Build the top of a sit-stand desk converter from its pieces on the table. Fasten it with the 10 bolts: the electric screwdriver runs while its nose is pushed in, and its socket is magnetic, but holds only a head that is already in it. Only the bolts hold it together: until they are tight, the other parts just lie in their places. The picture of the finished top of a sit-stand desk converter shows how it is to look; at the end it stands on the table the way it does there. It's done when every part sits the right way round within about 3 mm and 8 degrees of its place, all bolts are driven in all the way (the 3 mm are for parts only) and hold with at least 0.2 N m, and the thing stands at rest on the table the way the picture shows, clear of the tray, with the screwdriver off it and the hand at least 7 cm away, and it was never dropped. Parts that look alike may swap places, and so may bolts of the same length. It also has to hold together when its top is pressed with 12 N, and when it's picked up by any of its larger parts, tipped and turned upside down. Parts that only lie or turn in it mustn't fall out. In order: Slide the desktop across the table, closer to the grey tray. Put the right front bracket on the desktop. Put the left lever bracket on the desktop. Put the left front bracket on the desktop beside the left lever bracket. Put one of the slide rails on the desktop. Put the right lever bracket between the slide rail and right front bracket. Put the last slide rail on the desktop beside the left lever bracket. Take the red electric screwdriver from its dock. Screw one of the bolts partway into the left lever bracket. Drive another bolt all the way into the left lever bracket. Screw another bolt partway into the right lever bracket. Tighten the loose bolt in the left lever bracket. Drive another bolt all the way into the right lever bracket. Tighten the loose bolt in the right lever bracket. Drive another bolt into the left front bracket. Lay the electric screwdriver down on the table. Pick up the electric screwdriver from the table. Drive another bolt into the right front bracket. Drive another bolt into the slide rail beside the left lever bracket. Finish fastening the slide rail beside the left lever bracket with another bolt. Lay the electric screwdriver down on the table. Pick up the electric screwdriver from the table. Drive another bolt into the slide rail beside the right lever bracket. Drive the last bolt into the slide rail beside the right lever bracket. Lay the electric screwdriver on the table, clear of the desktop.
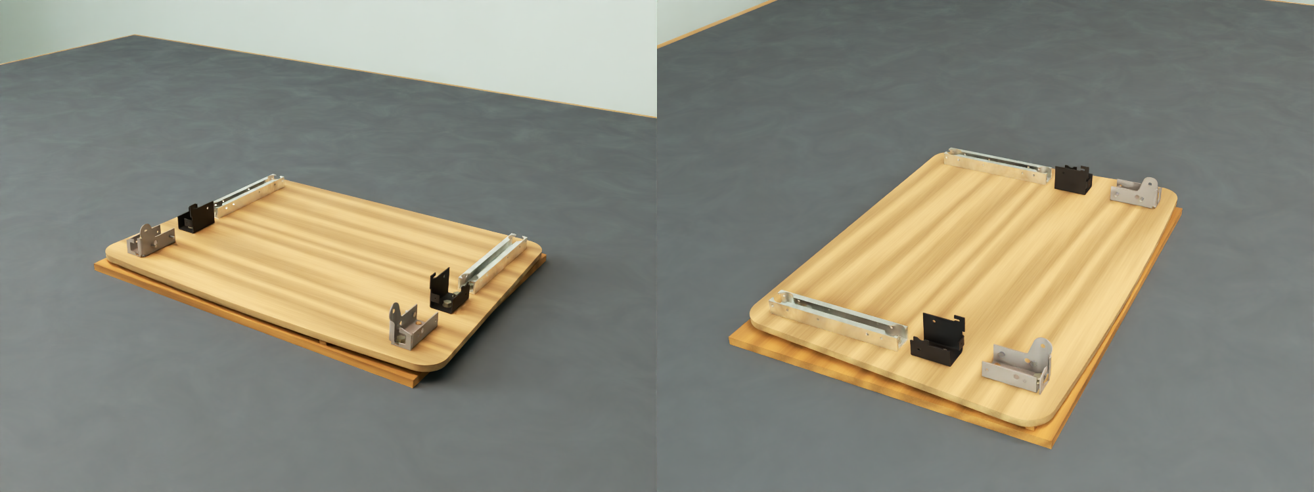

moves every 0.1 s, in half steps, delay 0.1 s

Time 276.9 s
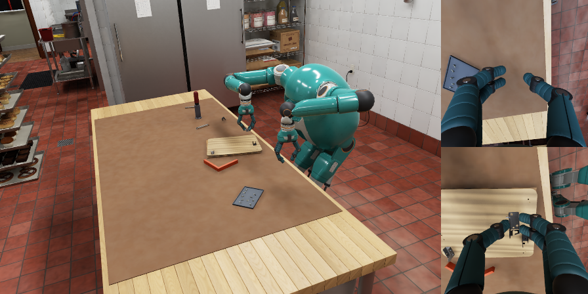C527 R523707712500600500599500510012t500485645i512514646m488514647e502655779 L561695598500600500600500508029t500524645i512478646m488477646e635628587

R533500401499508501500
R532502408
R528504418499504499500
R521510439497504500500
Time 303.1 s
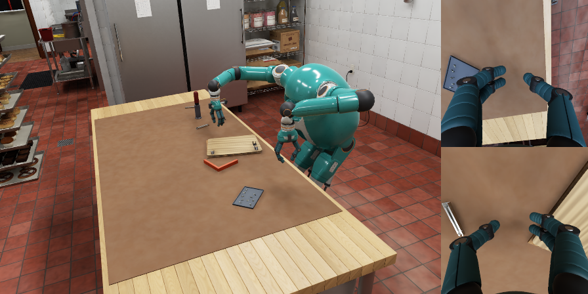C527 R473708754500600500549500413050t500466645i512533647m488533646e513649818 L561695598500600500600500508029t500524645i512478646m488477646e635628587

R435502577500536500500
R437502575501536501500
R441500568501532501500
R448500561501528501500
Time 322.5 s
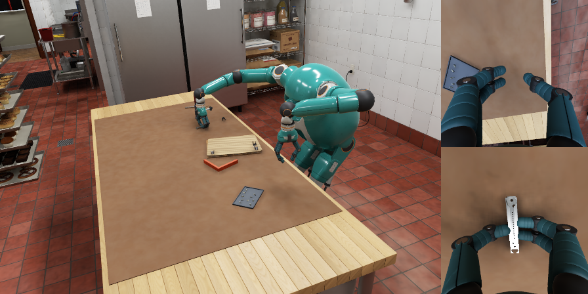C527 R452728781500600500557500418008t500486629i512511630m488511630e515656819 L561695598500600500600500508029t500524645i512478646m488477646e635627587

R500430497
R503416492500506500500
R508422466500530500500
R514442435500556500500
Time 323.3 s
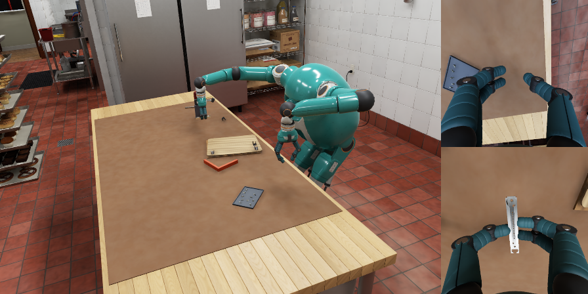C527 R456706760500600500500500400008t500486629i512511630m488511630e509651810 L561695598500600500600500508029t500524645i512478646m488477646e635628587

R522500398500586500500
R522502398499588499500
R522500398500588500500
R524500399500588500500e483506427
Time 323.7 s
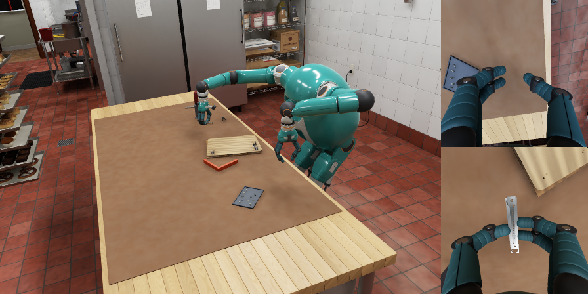C527 R461706737500600500439500421008t500486629i512511630m488511630e504655795 L561695598500600500600500508029t500524645i512478646m488477646e635628587

R524500399499588501500
R522502401499584501500
R519516415500572500500
R515528436500554500500
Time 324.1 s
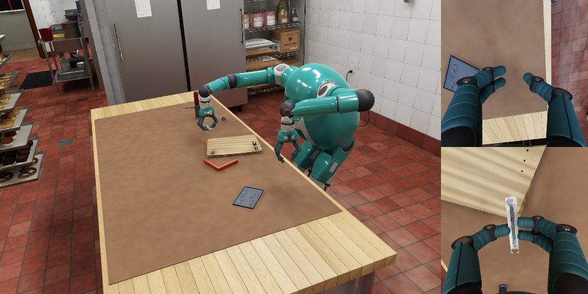C527 R466707715500600500404500473008t500486629i512511630m488511630e502657779 L561695598500600500600500508029t500524645i512478646m488477646e635628587

R508536466499530501500
R503536492
R501522501
R500506500500500500500
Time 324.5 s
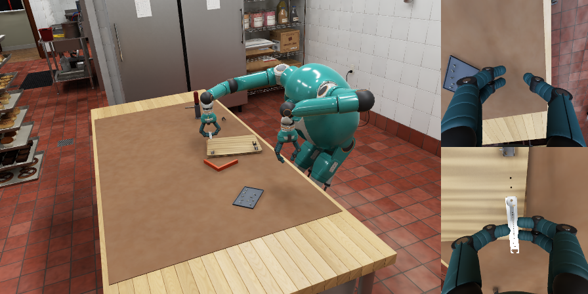C527 R468714709500600500400500492008t500486629i512511630m488511630e502660775 L561695598500600500600500508029t500524645i512478646m488477646e635628587

hold
hold
hold
hold
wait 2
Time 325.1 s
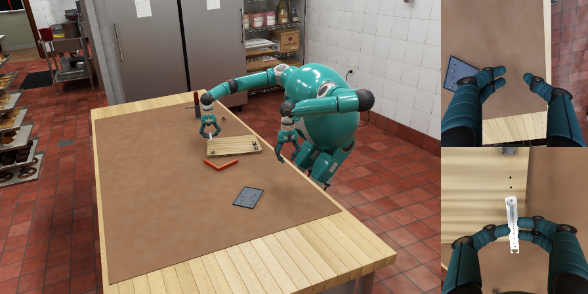C527 R467714709500600500400500492008t500486629i512511630m488511630e502660775 L561695598500600500600500508029t500524645i512478646m488477646e635628587

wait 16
R500502500
R501510501500502500500
R503520503500504500500
R501530504
R500536503500502500500
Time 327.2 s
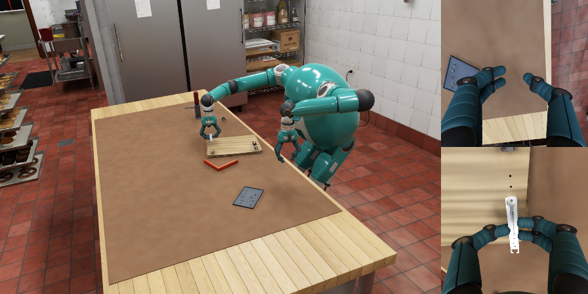C527 R468718710500600500400500493008t500486629i512511630m488511630e503663776 L561695598500600500600500508029t500524645i512478646m488477646e635628587

R500532500
R500524500
R500512500e500498500
R500504500
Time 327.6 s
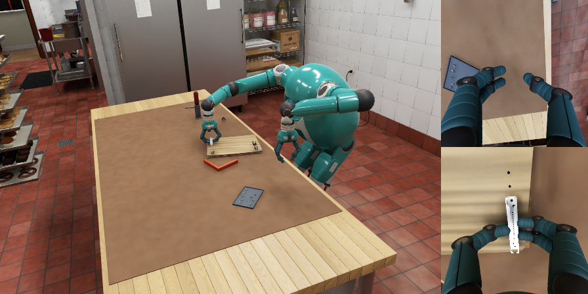C527 R468724710500600500400500494008t500486629i512511630m488511630e503665776 L561695598500600500600500508029t500524645i512478646m488477646e635627587

hold
hold
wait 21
R500502500
R499504499
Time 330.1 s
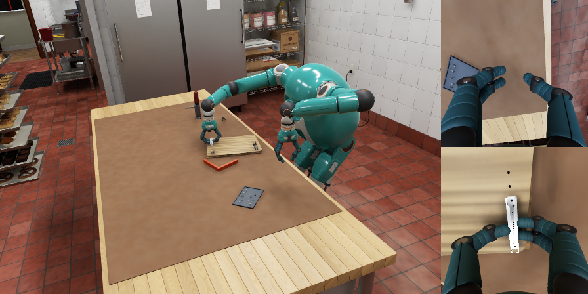C527 R468724710500600500400500494008t500486629i512511630m488511630e503664776 L561695598500600500600500508029t500524645i512478646m488477646e635627587

R499504499
R500504500
hold
R500502500
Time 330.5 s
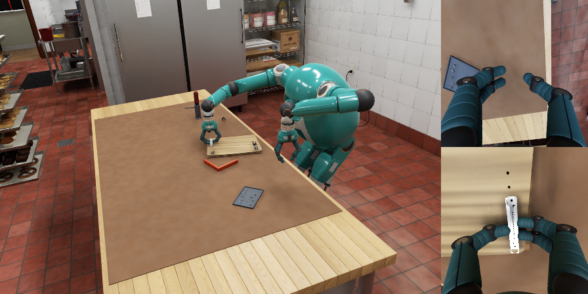C527 R468725710500600500400500494008t500486629i512511630m488511630e503665775 L561695598500600500600500508029t500524645i512478646m488477646e635627587

R500502500
R500504500
R500500500
hold
hold
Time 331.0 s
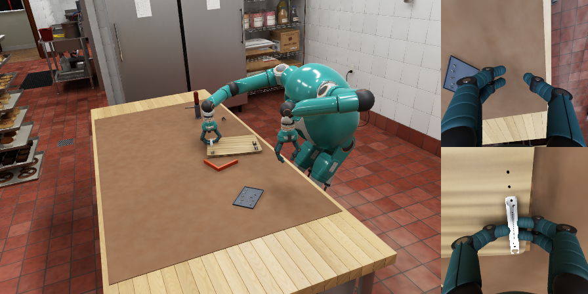C527 R468725710500600500400500494008t500486629i512511630m488511630e503665776 L561695598500600500600500508029t500524645i512478646m488477646e635627587

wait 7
Ri500498500
R500502500
hold
Ri500498499
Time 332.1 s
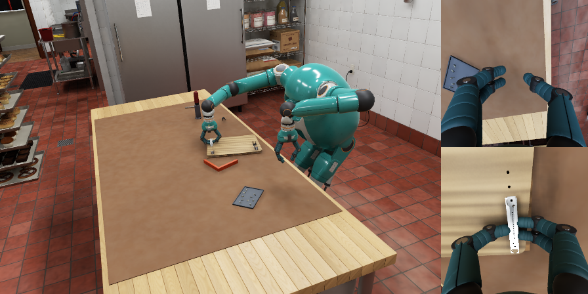C527 R468725710500600500400500494008t500486629i512511631m488511630e503665776 L561695598500600500600500508029t500524645i512478646m488477646e635627587

hold
R499502501
R497500500
hold
R499500499
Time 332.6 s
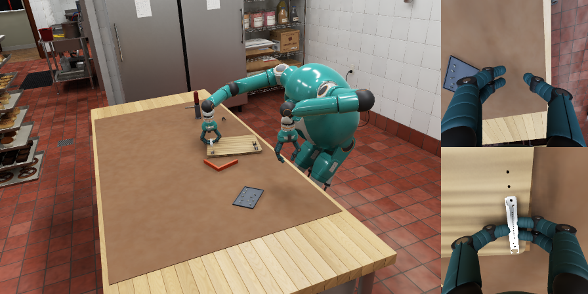C527 R468725710500600500400500494008t500485629i512510630m488510630e503665775 L561695598500600500600500508029t500524645i512478646m488477646e635627587

R499500496
R500500497
hold
hold
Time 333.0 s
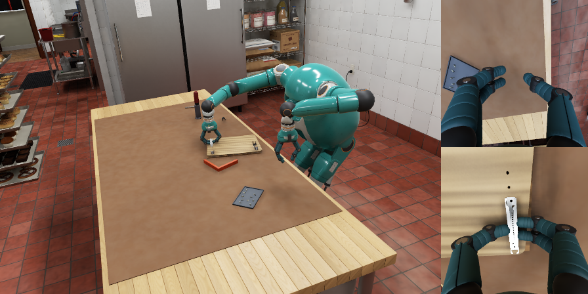C527 R468725710500600500400500494008t500485629i512510630m488510630e503665775 L561695598500600500600500508029t500524645i512478646m488477646e635627587

R500500500
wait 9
R500502500
Rm500498500
R500504500
R500500500
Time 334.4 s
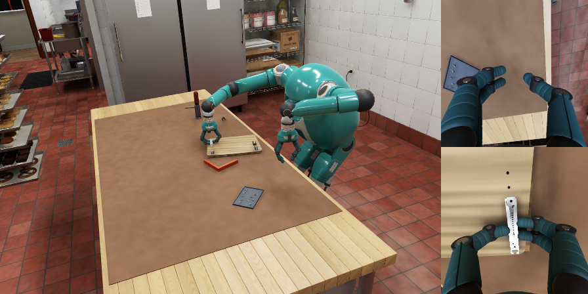C527 R468725710500600500400500494008t500485629i512510630m488510630e503665775 L561695598500600500600500508029t500524645i512478646m488477646e635627587

hold
hold
hold
hold
hold
hold
Rm500498499
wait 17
Rt500502499i500499499m500499499
Rt500501500i500499500m500499500
Rt500499500i500501500m500501500
Rt500497500i500503500m500503500
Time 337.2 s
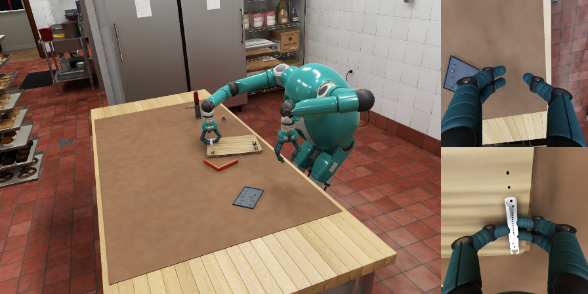C527 R468725710500600500400500494008t500485629i512510630m488510630e503665775 L561695598500600500600500508029t500524645i512478646m488477646e635627587

Rt500495500i500504500m500504500
Rt500493501i500508500m500508500
Rt500494500i500508500m500508500
Rt500495500
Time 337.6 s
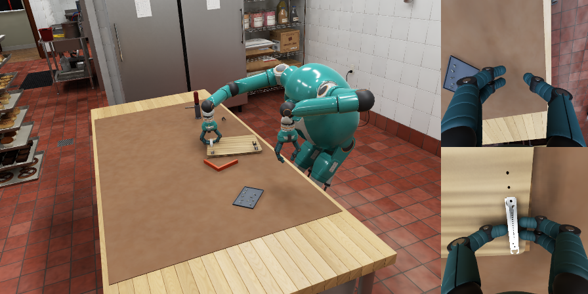C527 R468725710500600500400500494021t500479629i512518630m488518630e503665775 L561695598500600500600500508029t500524645i512478646m488477646e635627587

Rt500496500
Rt500499500
hold
Rt500502500
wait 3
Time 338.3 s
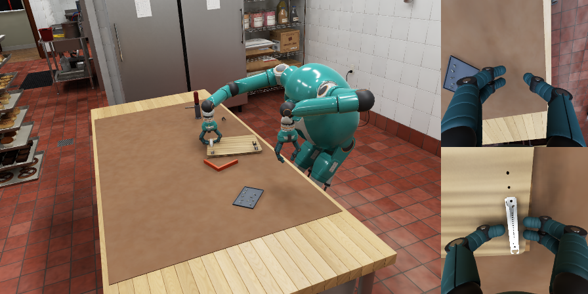C527 R468725710500600500400500494025t500478629i512520630m488520630e503665775 L561695598500600500600500508029t500524645i512478646m488477646e635627587

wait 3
R499498501
R500486500
R500472500
R500462500
R500458500
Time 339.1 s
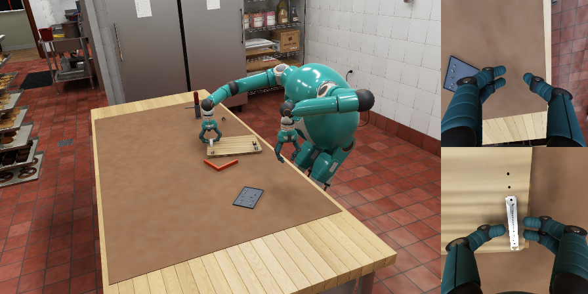C527 R467721710500600500400500494025t500478629i512520630m488520630e503663776 L561695598500600500600500508029t500524645i512478646m488477646e635627587

R501464499
R501474499
R500486500
hold
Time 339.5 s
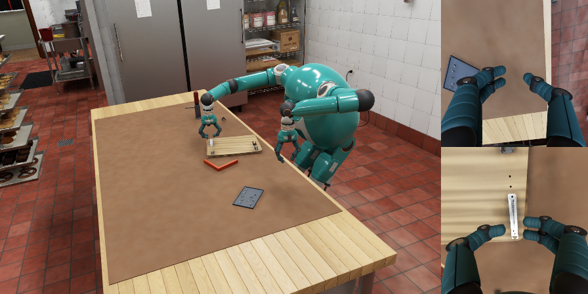C527 R468714710500600500400500494025t500478629i512520630m488520630e502660776 L561695598500600500600500508029t500524645i512478646m488477646e635627587

hold
hold
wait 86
R500498500t500497500i500504500m500504500
R501482507500502500500t500489501i500512501m500512501
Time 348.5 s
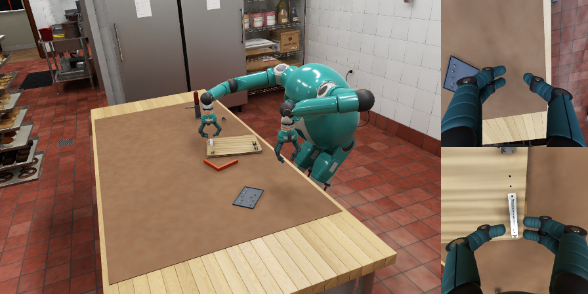C527 R468714710500600500400500494027t500477629i512521630m488521630e502660776 L561695598500600500600500508029t500524645i512478646m488477646e635627587

R503466517500504500500t500486507i500520512m500520512
R507470547500510500500t500478515i500523516m500523516
R513484581500518500500t500475514i500522512m500522512
R516494600499524499500t500472508i500524505m500524505e515492602
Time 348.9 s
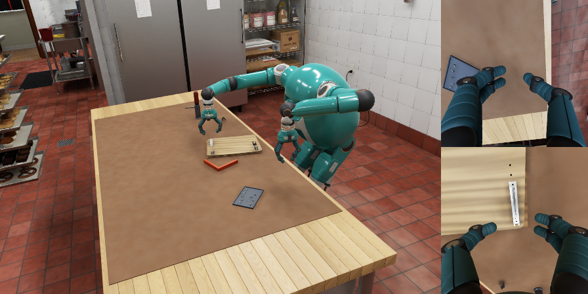C527 R469708720500600500400500502077t500453643i512547645m488547645e503658786 L561695598500600500600500508029t500524645i512478646m488477646e635627587

R519496606499526499500t500476503i500523502m500523502
R520498607501526499500t500484501
R522500606501524499500i500511499m500511499
R520500605500524500500t500494499
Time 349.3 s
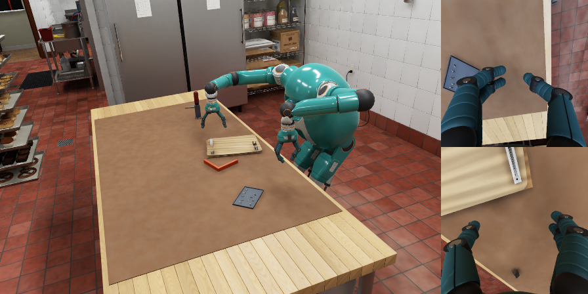C527 R474707743500600500402500521125t500429647i512571647m488571647e509655809 L561695598500600500600500508029t500524645i512478646m488477646e635627587

R519500606499526499500t500496499
R519500606500526497500
R519500606501524499500i500501500
R519500606500524500500
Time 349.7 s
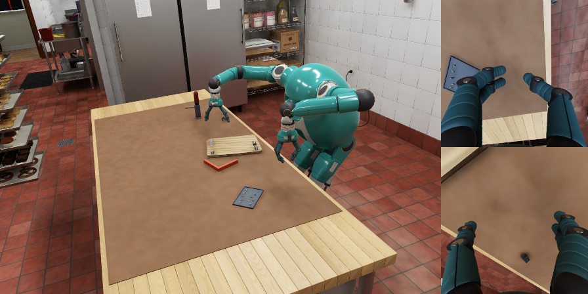C527 R478708766500600500408500540126t500425646i512574646m488573646e521649828 L561695598500600500600500508029t500524645i512478646m488477646e635627587

R519500606500524500500e565438565
R519500606501524499500
R520500605500526500500
R519502595500524500500
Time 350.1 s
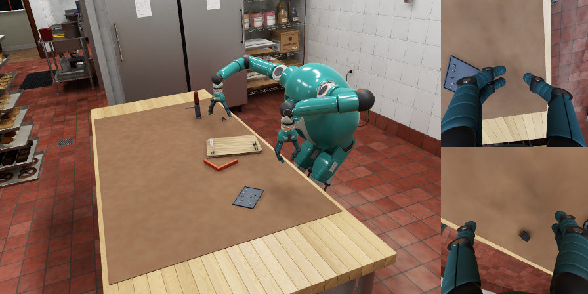C527 R483708790500600500417500556126t500425646i512574646m488574646e536634840 L561695598500600500600500508029t500524645i512478646m488477646e635627587

R516500583500520500500
R510500564499514499500
R507500544500510500500
R504500524
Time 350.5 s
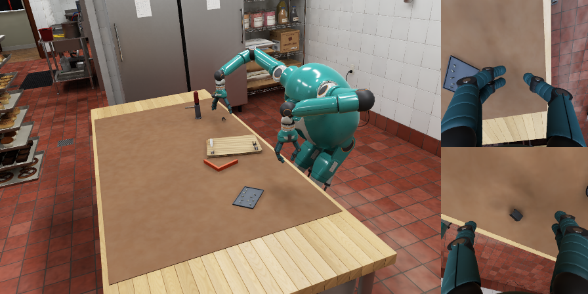C527 R485708804500600499425500566126t500425646i512574646m488574646e544624843 L561695598500600500600500508029t500524645i512478646m488477646e635627587

R503500508501502499500
hold
hold
hold
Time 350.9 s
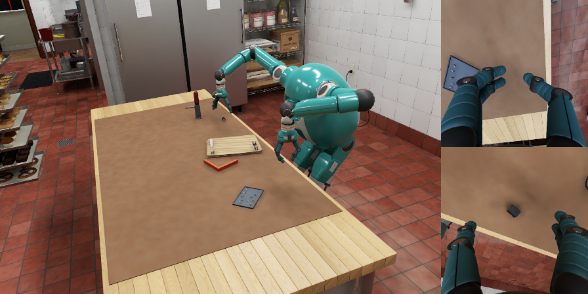C527 R486708805500600500425500566126t500425646i512574646m488574646e545624843 L561695598500600500600500508029t500524645i512478646m488477646e635627587

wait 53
R500502500500496500500t500507500i500493500m500493500
R501504499500488500500t500512500i500487500m500487500
R504506496500480500500t500511500i500488500m500488500
R504508496500474500500t500509500i500489500m500489500
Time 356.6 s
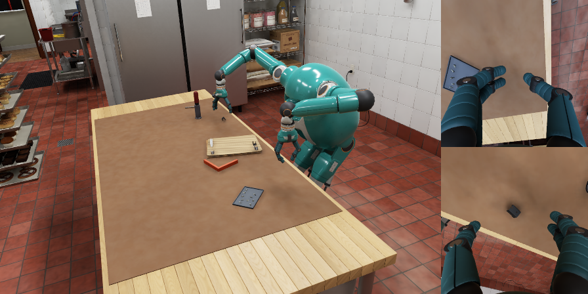C527 R486708805500600500420500560109t500435646i512562647m488562647e545624843 L561695598500600500600500508029t500524645i512478646m488477646e635627587

R506510497500470500500t500507500i500488500m500488500
R507512496500464500500t500506499i500488500m500488500
R507512493500458500500t500506499i500488500m500488500
R507512493500458500500t500507500i500488500m500488500
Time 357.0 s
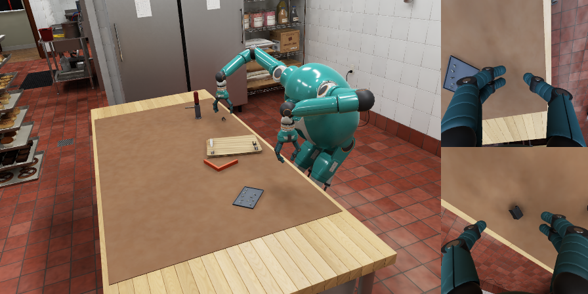C527 R487711804500600500407500536087t500444646i512549647m488548647e544625843 L561695598500600500600500508029t500524645i512478646m488477646e635627587

R507512493500458500500t500508500i500488500m500488500
R507514493500460500500t500509500i500488500m500489500
R506516494500464500500t500509500i500495500m500495500
R504518496500470500500t500509500i500495500m500496500
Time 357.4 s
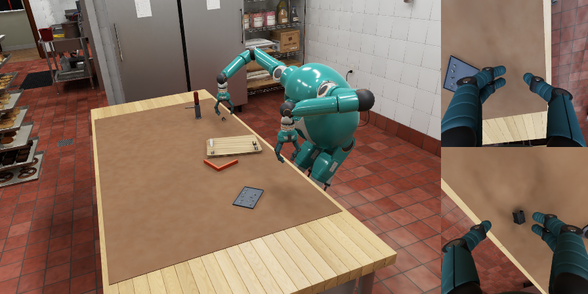C527 R489714802500600500400500507065t500454646i512536647m488536647e544626843 L561695598500600500600500508029t500524645i512478646m488477646e635627587

R504520496499480499500t500509500
R503522497500488500500t500500499i500499500m500499500
R500522500499494501500t500503499i500495499m500495499
R500518500500496500500t500503499
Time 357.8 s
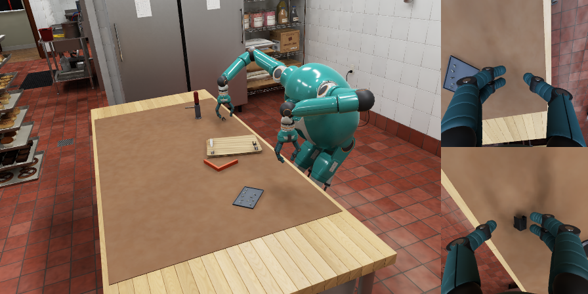C527 R489719802500600500400500496057t500459645i512533647m488533647e543628843 L561695598500600500600500508029t500524645i512478646m488477646e635627587

R500514500t500504500
R500514500500500500500t500504500
R500510500
R500504500t500502501i500503501m500503501
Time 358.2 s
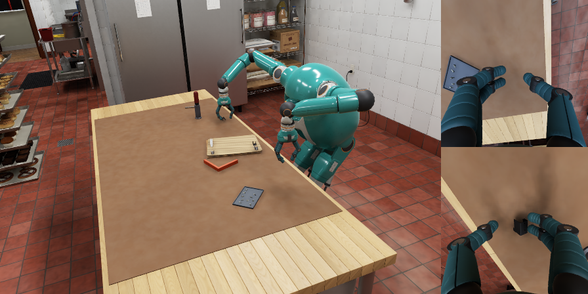C527 R489721802500600500400500495048t500464645i512530646m488530646e542630843 L561695598500600500600500508029t500524645i512478646m488477646e635627587

hold
hold
hold
Ri500501500
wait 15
R503502500
R507502501
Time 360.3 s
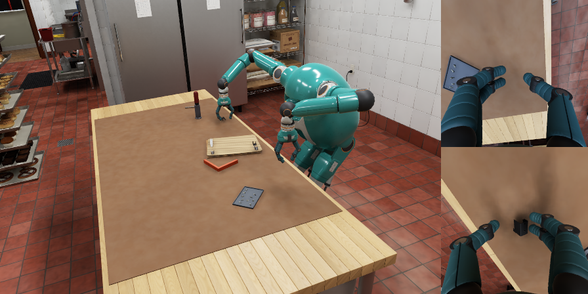C527 R489722802500600500400500495050t500465646i512533647m488533647e542630843 L561695598500600500600500508029t500524645i512478646m488477646e635627587

R510498501
R513492501
R514490503
R516490501
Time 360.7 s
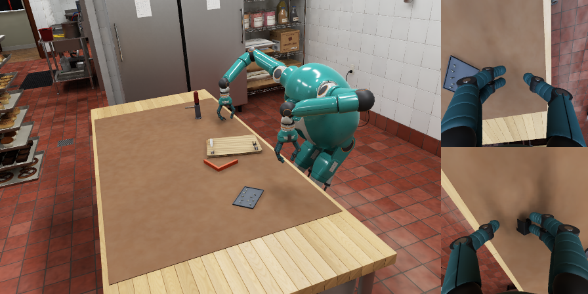C527 R492720802500600500400500495050t500465646i512533647m488533647e544627843 L561695598500600500600500508029t500524645i512478646m488477646e635627587

R517492500
R518492501
R516494501
R514496503
